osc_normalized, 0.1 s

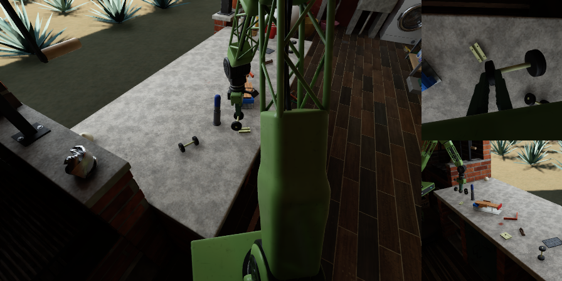R 701 -50 142, -9 -12 -99, -93 37 4, 13. Base. Head -8 48. Camera 18 184 739, 66 -9 -74, -14 -99 0

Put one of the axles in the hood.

[0.112, -0.035, 0.035, 0.021, 0.024, 0.191, 1.00, 0.000, 0.000, 0.000, 0.000, 0.000]
